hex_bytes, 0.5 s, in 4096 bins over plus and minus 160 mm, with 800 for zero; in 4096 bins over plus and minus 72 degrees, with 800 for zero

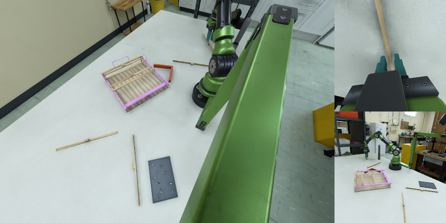R 325 483 886, 0 100 -1, -98 -1 -21, 24. Camera 528, 0 88 47, 100 0 0

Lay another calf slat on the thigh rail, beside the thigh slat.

8037EF89B8027F280EBF7
